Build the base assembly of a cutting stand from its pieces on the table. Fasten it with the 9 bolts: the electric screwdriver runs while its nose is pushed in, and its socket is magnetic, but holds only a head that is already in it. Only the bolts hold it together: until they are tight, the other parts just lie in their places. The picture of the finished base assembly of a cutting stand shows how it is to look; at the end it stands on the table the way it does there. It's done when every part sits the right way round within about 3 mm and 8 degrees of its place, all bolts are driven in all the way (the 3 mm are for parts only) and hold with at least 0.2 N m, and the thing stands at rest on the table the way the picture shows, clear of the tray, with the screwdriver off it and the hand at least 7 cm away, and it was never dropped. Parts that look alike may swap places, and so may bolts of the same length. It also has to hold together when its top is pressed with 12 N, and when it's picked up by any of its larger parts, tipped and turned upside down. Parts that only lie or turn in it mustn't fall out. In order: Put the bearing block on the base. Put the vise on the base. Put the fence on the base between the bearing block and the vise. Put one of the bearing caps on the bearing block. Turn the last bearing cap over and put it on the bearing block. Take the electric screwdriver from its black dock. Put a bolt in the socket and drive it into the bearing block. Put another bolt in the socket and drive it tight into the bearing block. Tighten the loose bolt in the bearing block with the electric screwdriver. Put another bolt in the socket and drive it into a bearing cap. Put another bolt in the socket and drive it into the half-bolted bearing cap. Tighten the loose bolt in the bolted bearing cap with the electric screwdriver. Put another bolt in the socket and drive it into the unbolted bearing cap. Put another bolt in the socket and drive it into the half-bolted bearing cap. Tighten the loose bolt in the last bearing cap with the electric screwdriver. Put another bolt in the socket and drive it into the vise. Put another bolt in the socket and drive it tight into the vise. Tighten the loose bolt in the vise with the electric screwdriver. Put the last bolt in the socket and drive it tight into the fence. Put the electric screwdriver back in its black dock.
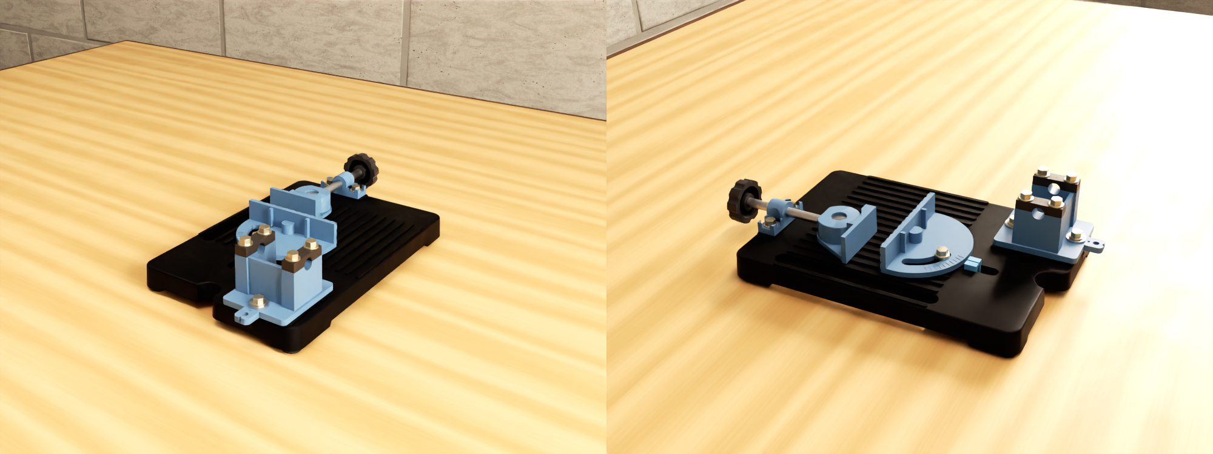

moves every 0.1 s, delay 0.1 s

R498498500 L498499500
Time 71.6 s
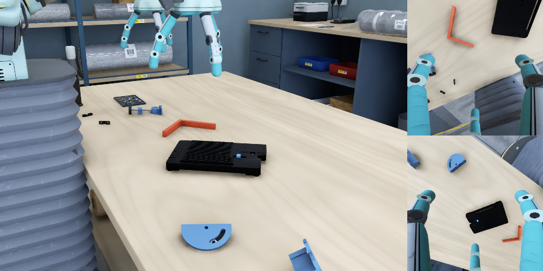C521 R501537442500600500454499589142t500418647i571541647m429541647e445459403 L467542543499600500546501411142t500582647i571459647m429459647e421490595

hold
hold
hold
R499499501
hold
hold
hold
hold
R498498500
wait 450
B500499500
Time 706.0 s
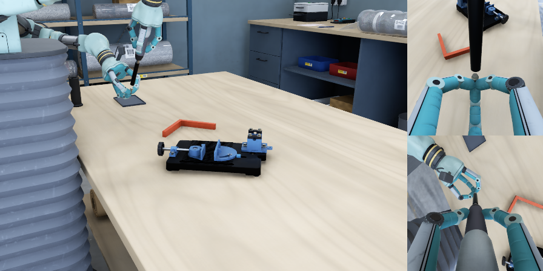C521 R456546564470590531579542455021t500481646i516511646m485508645e484488475 L443587577556562445462460416000t500508633i508495633m494496632e343544631

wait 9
R499499499
R499501499500501500500
R499503500
R498504500
R498503500 L499498499
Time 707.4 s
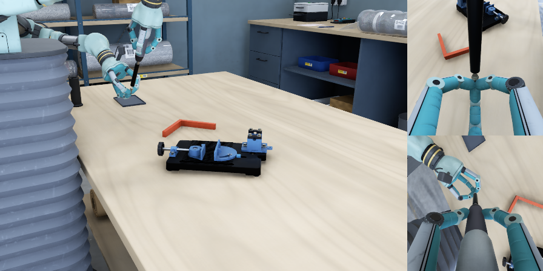C521 R455548564470590531579542455021t500481646i516511646m485508645e484489476 L443587577556562445462460416000t500508633i508495633m494496632e343544631

R498503500
hold
R499501499 L499498498
R499500498500499499500
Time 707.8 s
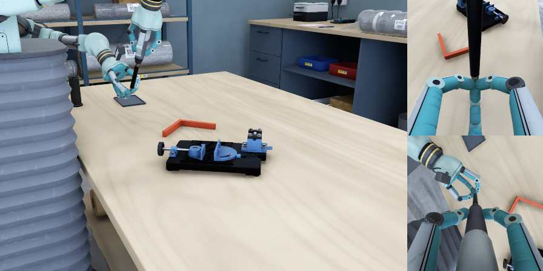C521 R455549565470590531579542455021t500481646i516511646m485508645e484490476 L443587577556562445462460416000t500508633i508495633m494496632e343544631

R500500498501496499500
R499499498500498499500i471479477
R499498499498505501500
R498498499
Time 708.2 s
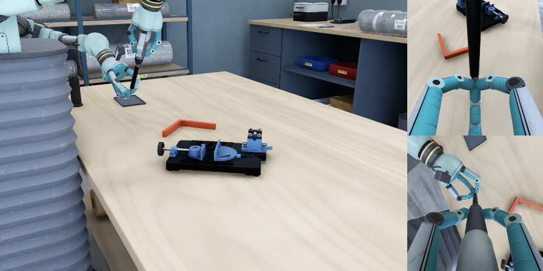C521 R455550564470590531580541456021t500481646i516511646m485508645e484490477 L443587577556562445462460416001t500508633i508495633m494496632e343544631

R498499498501499499500
R499499498
R500499498500501501500
R500499499
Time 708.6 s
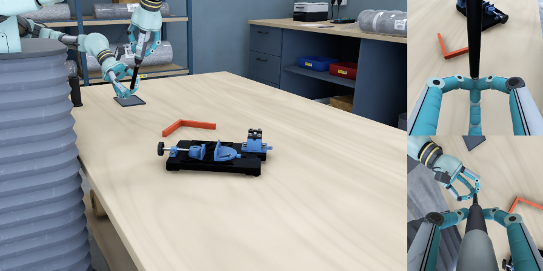C521 R455550564471590531580541456021t500481646i516511646m485508645e484490476 L443587577556562445462460416001t500508633i508495633m493496632e343544631

R499499500500498499500
R498499500502495498500
R498500499501498499500 Lm502502499
R498500498500502501500
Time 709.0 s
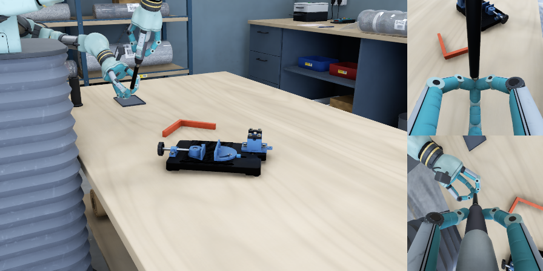C521 R455550565470590531580541457021t500481646i516511646m485508645e484490477 L443587577556562445462460416001t500508633i507495633m493496632e343544631

R499500498499503501500
hold
hold
hold
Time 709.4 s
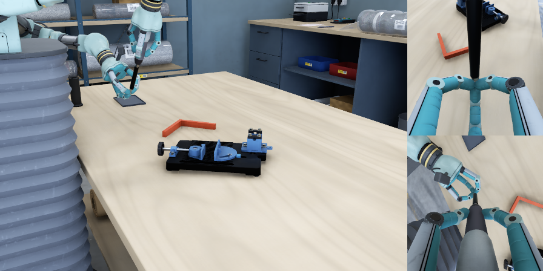C521 R455550565470590531578542454021t500481646i516511646m485508645e484490477 L443587577556562445462460416001t500508633i507495633m493496632e343544631

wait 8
Li496506495
hold
R499498498 Lm503502498
R499497498
R500496498501497498500
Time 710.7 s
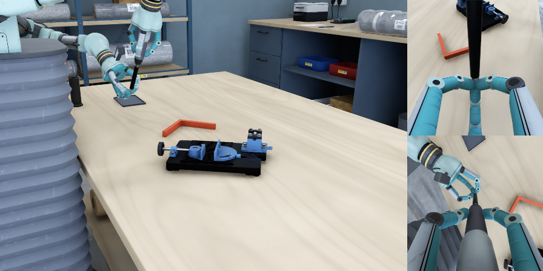C521 R455550565470590531578542454021t500481646i516511646m485508645e484490477 L443587577556562445462460416001t500508633i508495633m493496632e343544631

R500497499503493497500
R499498499501498499500
R498499499497509503500
R498499498497507502500 Lt500495497i495506495
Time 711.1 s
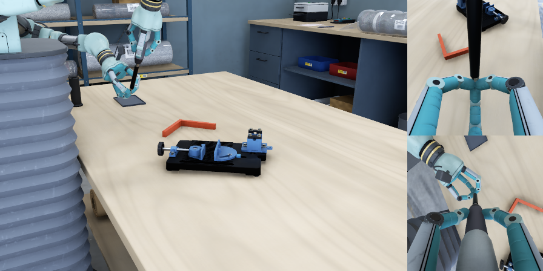C521 R455550565470590531579541455021t500481646i516511646m485508645e484490477 L443587577556562445462460416001t500508633i508495633m493496632e343544631

R500499498502495498500 Lt500496497i496505495
R500499498502495498500
R500499499499506502500
R499499499498506502500 Lt500495497i495506495m504502498
